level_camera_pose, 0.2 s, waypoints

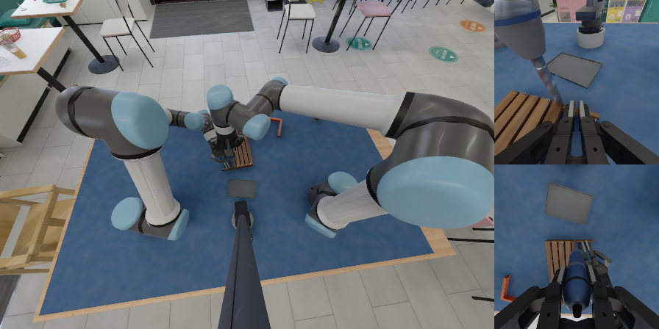R -78 620 375, 0 100 0, -98 0 -18, 30. L -113 801 386, 43 52 -74, -89 8 -45, 5. Camera 842, 0 90 43, 100 0 0
R480655344500600500402500482030 L472700347543552426411508455005

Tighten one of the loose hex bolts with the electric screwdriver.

R481656344500600500402500482000 L472701347543553427411509455008
